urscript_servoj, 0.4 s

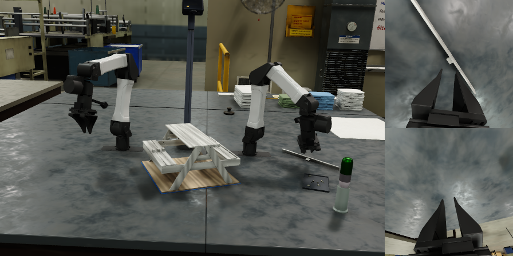R joints -25 -13 110 69 87 -10, 269 -398 145, 25 -7 -97, 25 97 0, 23. L joints -50 2 122 55 109 -52, 151 543 57, -24 23 -95, 7 97 22, 30. Camera 1751 82 589, -96 -3 -27, -4 100 3
servoj([-0.4411, -0.2261, 1.9157, 1.1982, 1.5247, -0.1794]) # right
rq_move(178) # right
servoj([-0.8659, 0.0366, 2.1284, 0.9560, 1.9024, -0.9093]) # left
rq_move(155) # left

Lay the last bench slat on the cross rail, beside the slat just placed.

servoj([-0.8387, -0.0288, 2.2651, 0.8776, 1.9597, -1.3470]) # left
